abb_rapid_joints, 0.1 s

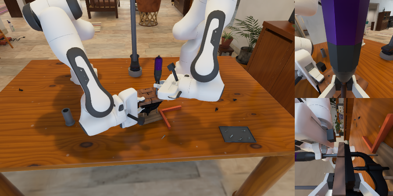R joints 4 46 18 107 72 85 -59, 497 28 133, -51 86 -1, 0 -1 -100, 34. L joints -15 21 24 131 66 87 24, 448 104 208, -45 -89 -11, -88 46 -10, 10. Camera 1118 3 669, -78 6 -63, 7 100 1
T_ROB_R: MoveAbsJ [4.3,45.6,18.3,107.1,71.7,84.9,-58.9], vmax, fine, tool0;
T_ROB_R: g_MoveTo 33.8;
T_ROB_L: MoveAbsJ [-15.3,21.4,24.2,131.3,65.6,86.6,24.0], vmax, fine, tool0;
T_ROB_L: g_MoveTo 10.5;

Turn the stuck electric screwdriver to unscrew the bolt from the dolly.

T_ROB_R: MoveAbsJ [4.2,45.8,18.4,107.0,71.6,85.1,-59.0], vmax, fine, tool0;
T_ROB_R: g_MoveTo 0.0;
T_ROB_L: MoveAbsJ [-16.0,17.4,24.6,137.3,74.3,82.3,22.7], vmax, fine, tool0;
T_ROB_L: g_MoveTo 0.4;
